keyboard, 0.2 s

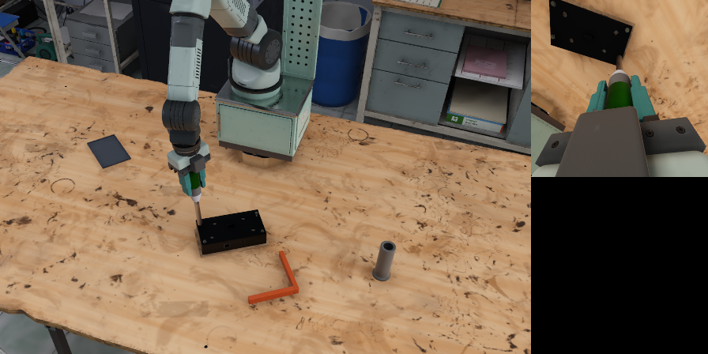R -159 965 1061, 7 100 1, -73 6 -68, 34. Camera 1161, 2 66 75, 100 -3 0

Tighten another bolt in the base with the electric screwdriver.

> x10
